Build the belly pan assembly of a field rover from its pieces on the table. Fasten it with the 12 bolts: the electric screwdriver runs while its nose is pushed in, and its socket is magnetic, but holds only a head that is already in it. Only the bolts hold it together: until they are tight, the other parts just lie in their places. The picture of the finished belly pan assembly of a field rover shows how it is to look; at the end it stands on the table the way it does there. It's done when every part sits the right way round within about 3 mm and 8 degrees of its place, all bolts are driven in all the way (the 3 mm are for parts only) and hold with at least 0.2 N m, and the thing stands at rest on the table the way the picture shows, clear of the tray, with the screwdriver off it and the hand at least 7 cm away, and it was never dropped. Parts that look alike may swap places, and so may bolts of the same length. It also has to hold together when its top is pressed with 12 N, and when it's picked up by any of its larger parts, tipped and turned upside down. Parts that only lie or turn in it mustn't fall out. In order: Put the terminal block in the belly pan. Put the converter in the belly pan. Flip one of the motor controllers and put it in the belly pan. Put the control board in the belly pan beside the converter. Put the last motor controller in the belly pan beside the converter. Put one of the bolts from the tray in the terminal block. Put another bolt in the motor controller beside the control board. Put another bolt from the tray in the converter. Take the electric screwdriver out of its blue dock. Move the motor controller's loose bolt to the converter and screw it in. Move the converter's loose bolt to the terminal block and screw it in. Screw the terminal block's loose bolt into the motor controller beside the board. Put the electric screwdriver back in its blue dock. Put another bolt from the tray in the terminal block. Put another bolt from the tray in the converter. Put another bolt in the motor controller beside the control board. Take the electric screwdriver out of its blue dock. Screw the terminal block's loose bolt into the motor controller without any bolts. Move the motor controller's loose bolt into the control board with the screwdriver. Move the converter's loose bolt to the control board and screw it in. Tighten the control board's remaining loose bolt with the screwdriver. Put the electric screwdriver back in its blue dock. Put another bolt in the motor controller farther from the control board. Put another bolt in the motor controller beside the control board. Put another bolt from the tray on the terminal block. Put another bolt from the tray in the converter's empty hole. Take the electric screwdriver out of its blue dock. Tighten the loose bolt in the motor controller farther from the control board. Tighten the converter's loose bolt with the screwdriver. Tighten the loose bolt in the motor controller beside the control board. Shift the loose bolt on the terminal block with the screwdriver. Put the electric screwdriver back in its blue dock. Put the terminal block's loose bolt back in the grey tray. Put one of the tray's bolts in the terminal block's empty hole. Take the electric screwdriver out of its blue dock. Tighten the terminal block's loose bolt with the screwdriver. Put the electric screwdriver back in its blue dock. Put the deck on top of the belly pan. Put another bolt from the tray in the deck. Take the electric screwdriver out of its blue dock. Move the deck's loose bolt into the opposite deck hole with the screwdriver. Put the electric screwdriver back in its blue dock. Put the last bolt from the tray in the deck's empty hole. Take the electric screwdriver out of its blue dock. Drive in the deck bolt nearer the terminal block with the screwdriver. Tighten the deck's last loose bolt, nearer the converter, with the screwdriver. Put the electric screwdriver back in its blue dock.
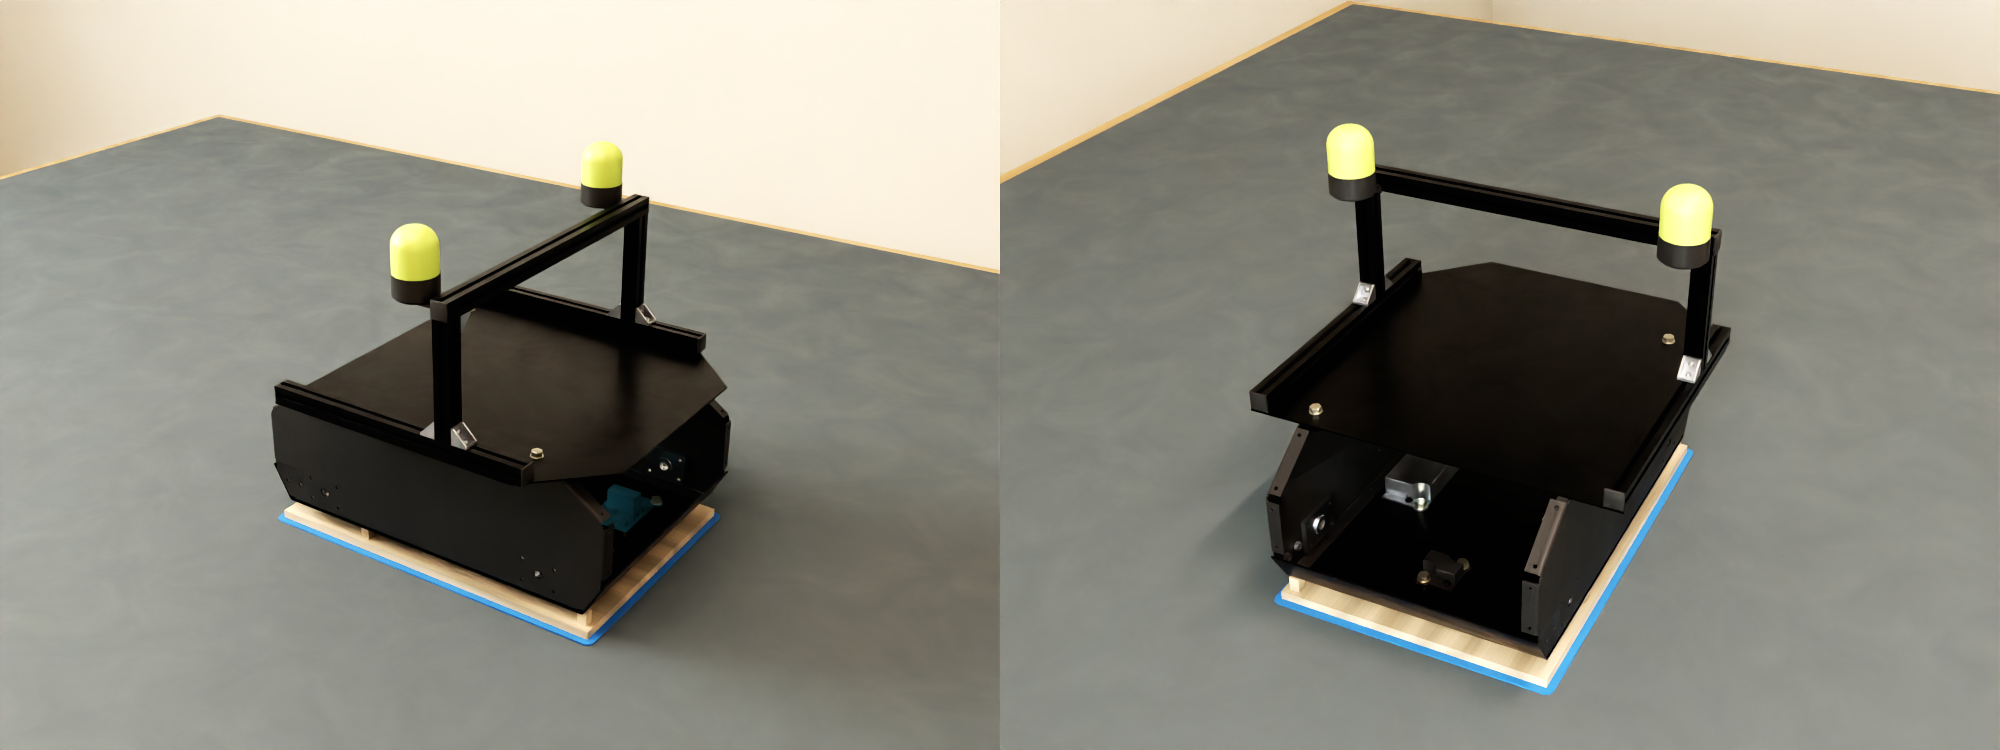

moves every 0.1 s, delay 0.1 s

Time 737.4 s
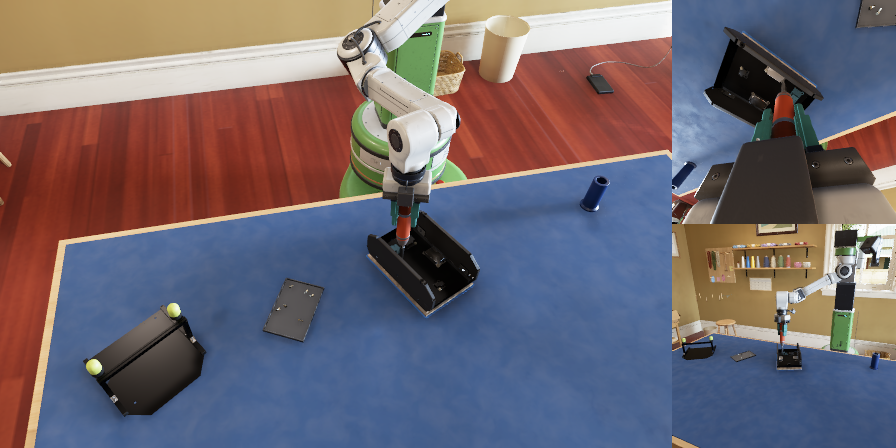C548 R541721448504600495401504516030e518672534

hold
hold
hold
hold
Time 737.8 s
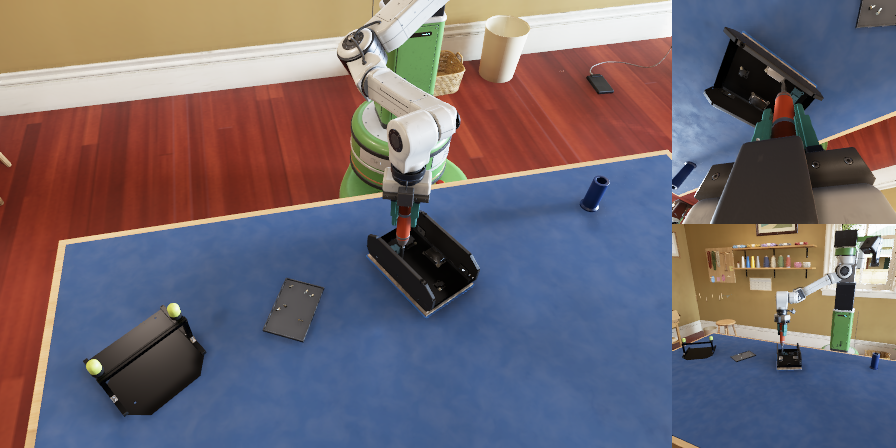C548 R541721448504600495401504516030e518672534

hold
hold
hold
hold
R500500501
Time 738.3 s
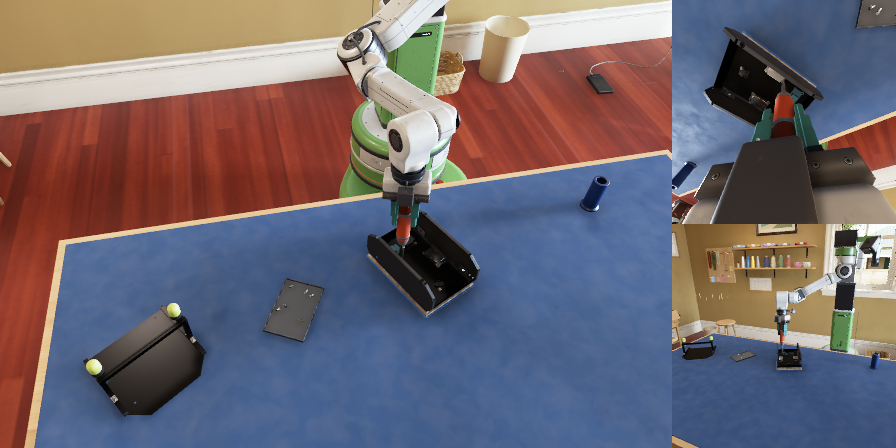C548 R541721448504600495401504516030e518672534

R500498500
hold
R500497499
R500498500
R500499500e498497500
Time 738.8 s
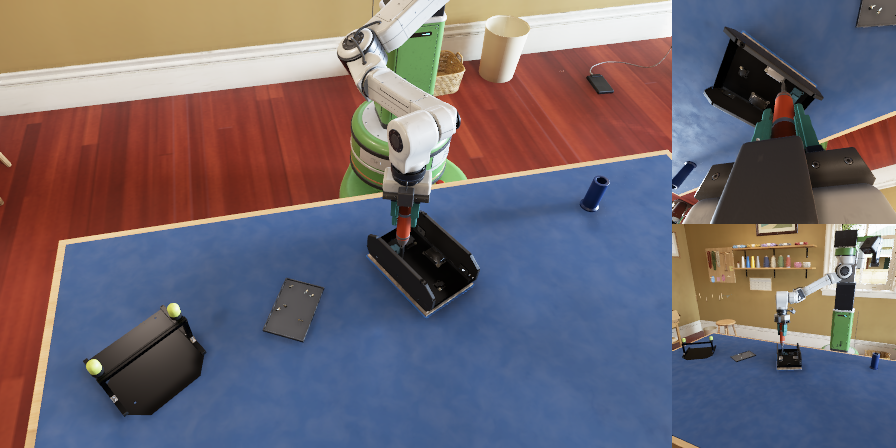C548 R541721448503600495401504516030e518672534

R500501501
hold
R500500500
hold
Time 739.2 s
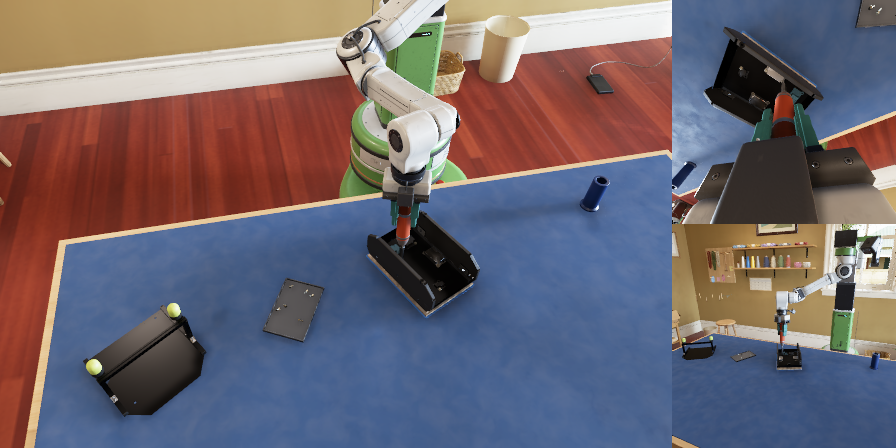C548 R541721448503600495401504516030e518671534

hold
R501501501
hold
R500501501
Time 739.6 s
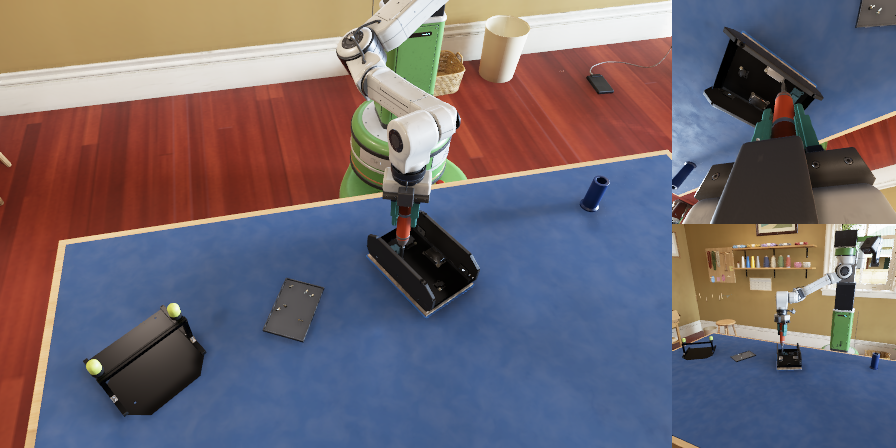C548 R541721448503600495401504516030e518671534

hold
hold
R500502500
hold
hold
